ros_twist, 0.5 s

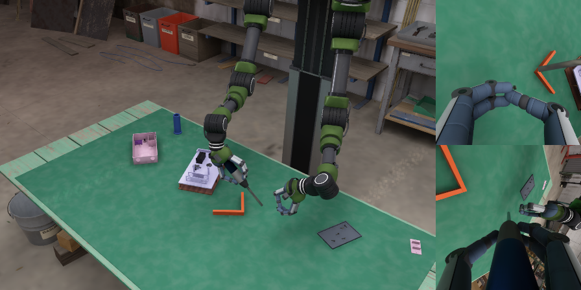R 629 135 220, -13 73 -67, -47 55 69, 26, tips 0 -21 144, 12 22 146, -12 21 146. L 578 297 121, 26 -39 -88, -16 -92 36, 0, tips 0 3 128, 12 -3 130, -12 -3 130. Base. Camera 1633 964 1231, -61 -57 -55, -68 73 -1

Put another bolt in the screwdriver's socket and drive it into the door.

right_twist: {linear: {x: 0.001, y: 0.016, z: -0.009}, angular: {x: 0.02, y: 0.01, z: -0.01}}
right_gripper: {position: 0.011}
right_thumb: {thumb_x: 0.000, thumb_y: 0.000, thumb_z: 0.000}
right_index: {index_x: 0.000, index_y: 0.000, index_z: 0.000}
right_middle: {middle_x: 0.000, middle_y: 0.000, middle_z: 0.000}
left_twist: {linear: {x: 0.018, y: -0.022, z: -0.014}, angular: {x: -0.06, y: -0.04, z: -0.02}}
left_gripper: {position: 0.000}
left_thumb: {thumb_x: 0.000, thumb_y: 0.000, thumb_z: 0.000}
left_index: {index_x: 0.000, index_y: 0.000, index_z: 0.000}
left_middle: {middle_x: 0.000, middle_y: 0.000, middle_z: 0.000}
cmd_vel: {linear: {x: 0.000, y: 0.000}, angular: {z: 0.000}}
